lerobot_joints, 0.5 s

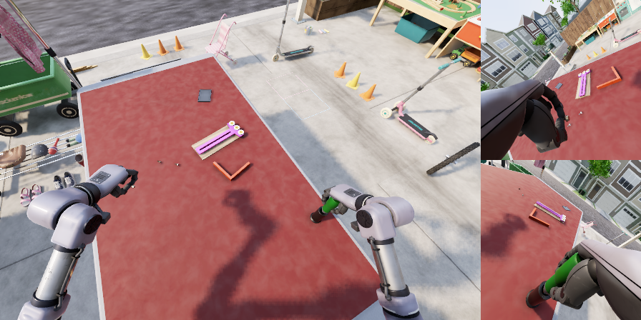R joints 1 26 112 40 -76 -14, 471 -327 921, -2 4 -100, 90 44 0, 23, tips 15 26 124, 22 65 125, 5 65 125, -12 43 56, -28 40 51. L joints 0 38 122 38 -64 -1, 510 360 1028, 26 0 -97, -91 34 -24, 0, tips 15 -39 108, 21 -51 109, 5 -45 63, -12 -42 56, -28 -41 51. Torso joints 528. Base. Head 0 58. Camera 229 0 1627, 53 0 -85, 0 -100 0
{"right_j1.pos": 1.2, "right_j2.pos": 26.3, "right_j3.pos": 112.0, "right_j4.pos": 40.1, "right_j5.pos": -75.6, "right_j6.pos": -14.5, "right_grip.pos": 24, "right_thumb_x.pos": 15.0, "right_thumb_y.pos": 26.5, "right_thumb_z.pos": 124.2, "right_index_x.pos": 22.0, "right_index_y.pos": 64.8, "right_index_z.pos": 125.4, "right_middle_x.pos": 5.0, "right_middle_y.pos": 64.7, "right_middle_z.pos": 125.2, "right_ring_x.pos": -11.8, "right_ring_y.pos": 42.6, "right_ring_z.pos": 55.6, "right_little_x.pos": -27.7, "right_little_y.pos": 40.1, "right_little_z.pos": 51.1, "left_j1.pos": 0.4, "left_j2.pos": 37.8, "left_j3.pos": 121.6, "left_j4.pos": 37.7, "left_j5.pos": -63.9, "left_j6.pos": -1.1, "left_grip.pos": 0, "left_thumb_x.pos": 14.9, "left_thumb_y.pos": -39.2, "left_thumb_z.pos": 108.1, "left_index_x.pos": 21.2, "left_index_y.pos": -51.1, "left_index_z.pos": 109.4, "left_middle_x.pos": 5.0, "left_middle_y.pos": -44.7, "left_middle_z.pos": 62.6, "left_ring_x.pos": -11.7, "left_ring_y.pos": -42.5, "left_ring_z.pos": 55.9, "left_little_x.pos": -27.8, "left_little_y.pos": -40.5, "left_little_z.pos": 50.7, "t1.pos": 528.3, "forward.pos": 0.0, "left.pos": 0.0, "turn_left.pos": 0.0, "pan.pos": -0.1, "tilt.pos": 58.0}

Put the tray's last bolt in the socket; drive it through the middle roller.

{"right_j1.pos": 4.0, "right_j2.pos": 31.6, "right_j3.pos": 119.2, "right_j4.pos": 44.0, "right_j5.pos": -82.0, "right_j6.pos": -7.1, "right_grip.pos": 9, "right_thumb_x.pos": 18.1, "right_thumb_y.pos": 57.2, "right_thumb_z.pos": 113.0, "right_index_x.pos": 21.1, "right_index_y.pos": 48.4, "right_index_z.pos": 120.1, "right_middle_x.pos": 5.0, "right_middle_y.pos": 49.3, "right_middle_z.pos": 118.6, "right_ring_x.pos": -11.6, "right_ring_y.pos": 42.3, "right_ring_z.pos": 56.0, "right_little_x.pos": -27.3, "right_little_y.pos": 39.4, "right_little_z.pos": 51.6, "left_j1.pos": 0.4, "left_j2.pos": 37.6, "left_j3.pos": 121.5, "left_j4.pos": 37.7, "left_j5.pos": -63.9, "left_j6.pos": -1.2, "left_grip.pos": 0, "left_thumb_x.pos": 16.8, "left_thumb_y.pos": -47.0, "left_thumb_z.pos": 104.3, "left_index_x.pos": 20.2, "left_index_y.pos": -41.3, "left_index_z.pos": 102.4, "left_middle_x.pos": 5.0, "left_middle_y.pos": -44.7, "left_middle_z.pos": 63.3, "left_ring_x.pos": -11.6, "left_ring_y.pos": -42.5, "left_ring_z.pos": 56.6, "left_little_x.pos": -27.6, "left_little_y.pos": -40.6, "left_little_z.pos": 50.7, "t1.pos": 528.5, "forward.pos": 0.1, "left.pos": -0.1, "turn_left.pos": 0.0, "pan.pos": 0.1, "tilt.pos": 58.0}
